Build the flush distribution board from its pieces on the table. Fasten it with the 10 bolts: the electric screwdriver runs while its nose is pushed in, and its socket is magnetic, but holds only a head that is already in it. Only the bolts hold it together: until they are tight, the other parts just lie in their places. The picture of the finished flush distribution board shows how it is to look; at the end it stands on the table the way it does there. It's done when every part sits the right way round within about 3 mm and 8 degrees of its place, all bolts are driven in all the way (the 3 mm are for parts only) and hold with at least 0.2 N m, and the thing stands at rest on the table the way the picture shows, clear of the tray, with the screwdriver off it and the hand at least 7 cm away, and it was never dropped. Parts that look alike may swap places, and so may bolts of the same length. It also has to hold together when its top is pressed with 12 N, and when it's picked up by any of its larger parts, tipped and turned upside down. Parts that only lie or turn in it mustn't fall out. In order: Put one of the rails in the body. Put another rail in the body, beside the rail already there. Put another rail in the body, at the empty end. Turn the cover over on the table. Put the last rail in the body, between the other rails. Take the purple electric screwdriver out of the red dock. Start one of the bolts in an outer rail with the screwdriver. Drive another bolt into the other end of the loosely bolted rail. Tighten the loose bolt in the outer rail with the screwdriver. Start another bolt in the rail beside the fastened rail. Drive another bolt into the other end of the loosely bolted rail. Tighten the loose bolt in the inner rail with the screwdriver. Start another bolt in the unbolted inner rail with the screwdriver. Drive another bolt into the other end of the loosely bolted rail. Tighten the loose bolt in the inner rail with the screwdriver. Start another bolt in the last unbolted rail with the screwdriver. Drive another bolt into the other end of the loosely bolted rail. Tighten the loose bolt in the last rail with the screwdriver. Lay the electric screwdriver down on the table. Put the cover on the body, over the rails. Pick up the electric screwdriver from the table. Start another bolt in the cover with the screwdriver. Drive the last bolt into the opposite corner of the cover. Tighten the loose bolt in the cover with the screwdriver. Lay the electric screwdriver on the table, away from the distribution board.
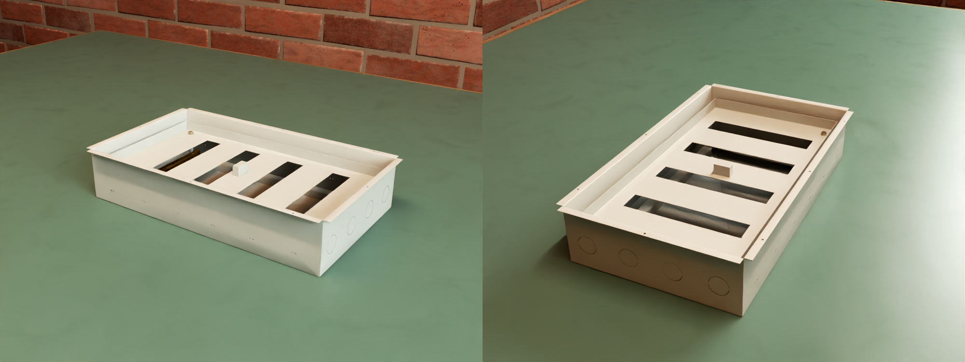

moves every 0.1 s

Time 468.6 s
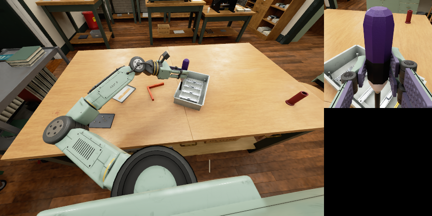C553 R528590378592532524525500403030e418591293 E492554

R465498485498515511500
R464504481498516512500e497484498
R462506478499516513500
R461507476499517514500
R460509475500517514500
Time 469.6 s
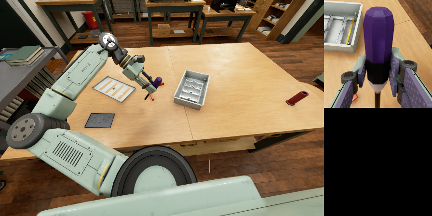C553 R488596353566572479469501405030e414576285 E492554

R454514466504517513500
R454514464505517513500e492487470
R452515462507517513500e492470459
R451515462507517512500e495460453
R449515463508517512500e498460451
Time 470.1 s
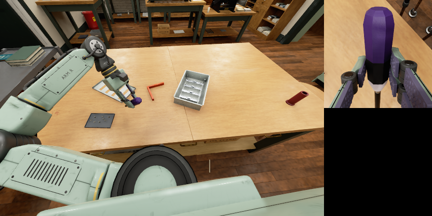C553 R463604335540587473442501419030e410565267 E492554

R447516464508517511500e502467449
R444515464509516510500e503481447
R441516463509516510500e505493445
R440514465510516509500e508493444
R441515467510516509500
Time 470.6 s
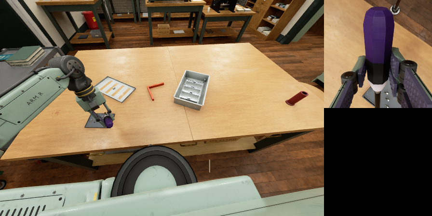C553 R434613316516597480420501439030e412556238 E492554

R449518472509513507500e508510455
R463522480506509505500
R480523490503505503500
R494519497
R500510500
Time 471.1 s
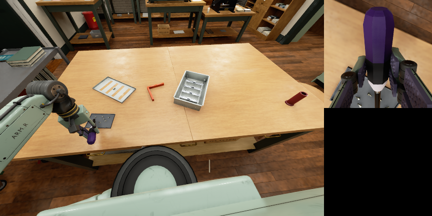C553 R417625307507599488412500452030e414563224 E492554

hold
hold
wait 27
R500500501
R499501503
R498501504
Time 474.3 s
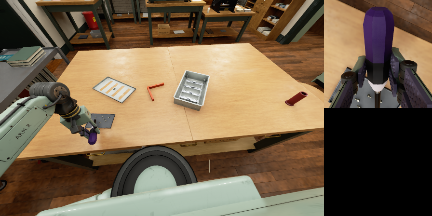C553 R417626307507599488412500452030e414564224 E492554

R498501504
R498501504
R498501505
R497501505
R497501504
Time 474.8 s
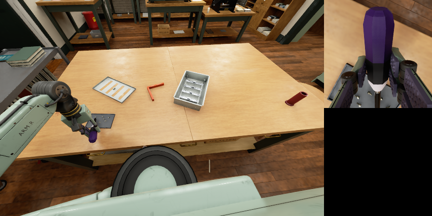C553 R416627310507599488412500452030e413565227 E492554

R498501503
R499502502
R499502502
R500502501
R500502500
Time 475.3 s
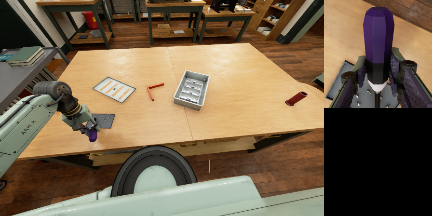C553 R415628311506599489412500452030e413566228 E492554

R500499500
R500498500
hold
hold
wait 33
R500500501
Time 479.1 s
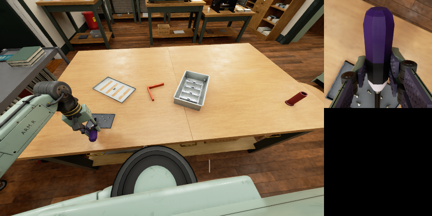C553 R415628311506599488412500452030e413566228 E492554

R498500504
R497500506
R497500507
R498501508499499500500
R498501510
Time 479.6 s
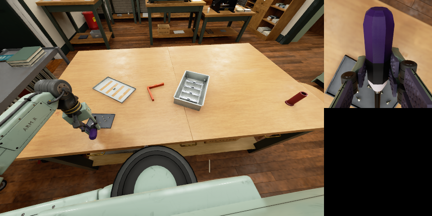C553 R414628314506599489413500451030e412566231 E492554

R499501510499497499500
R501500509499496499500
R505500508499493499500
R509500509499489499500
R511500510499486499500
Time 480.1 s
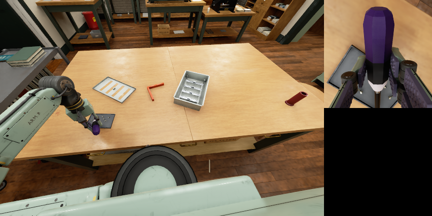C553 R416628319508599489419500442030e411566235 E492554

R511500511499485500500e499496510
R511500512499484499500
R510499513500484499500
R509499513500485499500
R508500513500485500500
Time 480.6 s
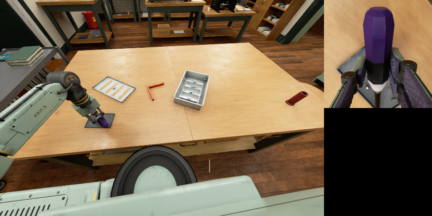C553 R421627325510599492438500422030e410564240 E492554

R507500513500485500500
R505500513500485499500e499497510
R503500512500487499500
R502500510500490499500
R498500506500494499500
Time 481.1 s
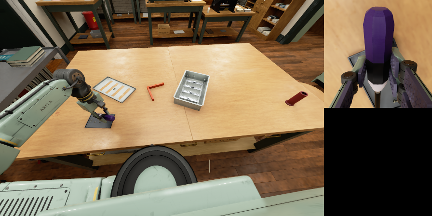C553 R423628332511599495459500409030e410564245 E492554

R494500503
R495500500
R498500500
hold
hold
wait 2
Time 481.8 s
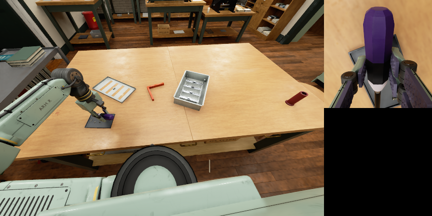C553 R422628332512599495461500408030e409564245 E492554

R499500500499501500500
R497501499499502500500
R496501500500502499500
hold
R497502501
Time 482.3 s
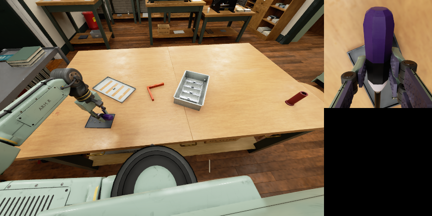C553 R421628332512599494459500409030e409564245 E492554

R497502502500500500500
hold
R497501501
R497501501
R496501502
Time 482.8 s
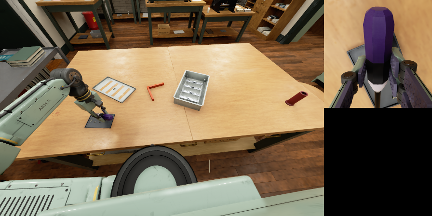C553 R421628332512599494459500409030e409565246 E492554

hold
R497501503500499500500
hold
R498502503500499500500
R497502503501499500500
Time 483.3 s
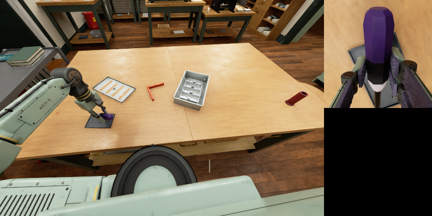C553 R421628333513599494461499408030e409565247 E492554

R497502503501499500500
hold
hold
hold
hold
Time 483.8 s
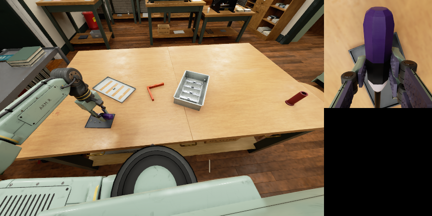C553 R421628333513599495462500408030e409565246 E492554

hold
R497501501
R499499500
R503497497500501500500
R508495495
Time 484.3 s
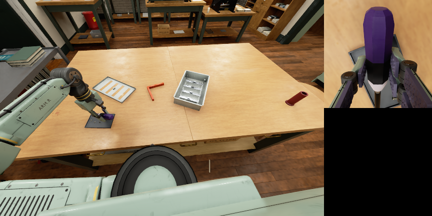C553 R422627332513599494461500408030e409565246 E492554

R512494493e502492493
R514493491
R512494492
R507497495500500500500
hold
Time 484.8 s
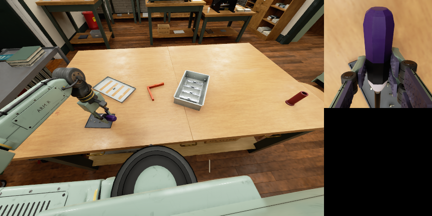C553 R427625329512599495461500408030e410562242 E492554

R500499500
hold
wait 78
R499499500500501500500
R497500501500502500500
R495501501500502500500
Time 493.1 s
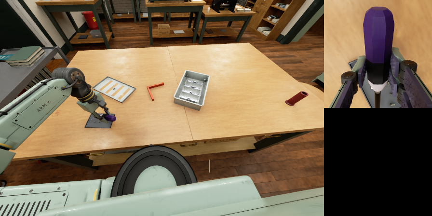C553 R426625329512599494459500409030e410562242 E492554

R494502501
R495501502
R495501503
R496502502
R497502502
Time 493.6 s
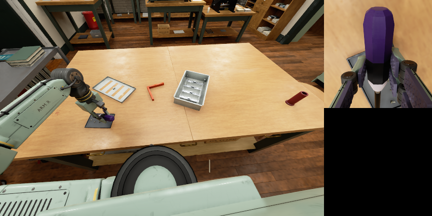C553 R424627330513599494459500409030e410563243 E492554

R498501502
R498501501
R499502500
R499502500
R500502500
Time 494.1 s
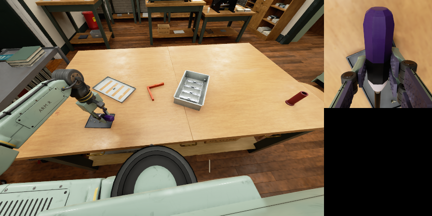C553 R423628331512599495459500409030e410564244 E492554

R500498500
hold
hold
hold
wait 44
R498500501
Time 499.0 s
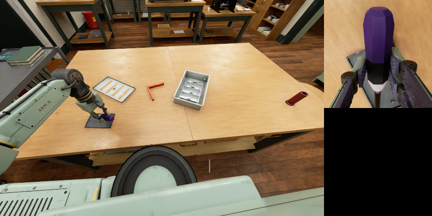C553 R423627331512599494459500409030e410564244 E492554

R496500502
R497500504500499500500
R498500506500498500500
hold
R500500502
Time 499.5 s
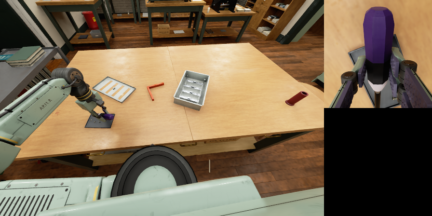C553 R422628333512599494461499408030e409564246 E492554

hold
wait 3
R498499500500502499500
R496499499
R496500500
R496501501
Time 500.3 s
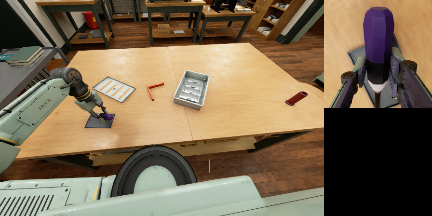C553 R421627332513599494460500409030e409565246 E492554

hold
R497502501
hold
R498501502
R497501502
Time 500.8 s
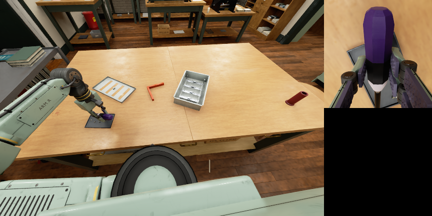C553 R420628332512599494460499408030e409565246 E492554

hold
hold
R498500502
R498500503500499500500
R498501504
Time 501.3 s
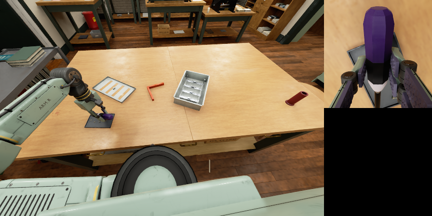C553 R420628333513599494461499408030e409565246 E492554

R498501503501499500500
hold
hold
hold
hold
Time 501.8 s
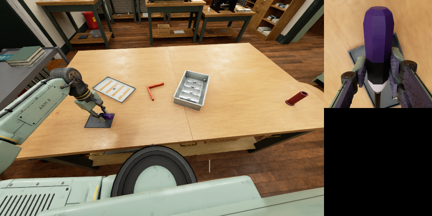C553 R420628333513599494462500407030e409565246 E492554

hold
hold
R499500502
R501498500
R504495498501502500500
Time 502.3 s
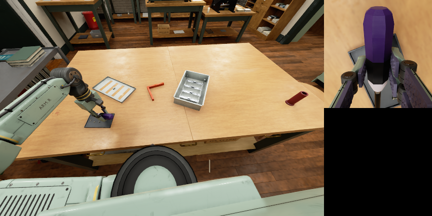C553 R421628333513599494462500408030e409565246 E492554

R509493496
R514492493
R515493491
R512495492e502493494
R506497495
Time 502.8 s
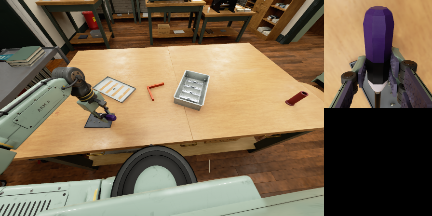C553 R427625330512599495461500408030e410563243 E492554

hold
R500499500
hold
hold
hold
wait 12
